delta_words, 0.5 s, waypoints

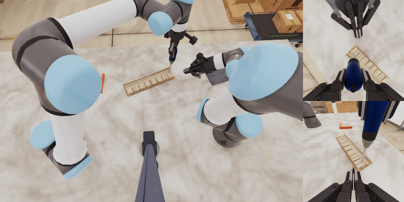R 204 726 513, -80 59 9, 12 0 99, 2. L 113 625 566, 0 100 0, -37 0 -93, 36. Camera 841, 0 91 41, 100 0 0

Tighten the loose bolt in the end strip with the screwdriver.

R close 2 L down 4 near 1 tipaway 0 close 10
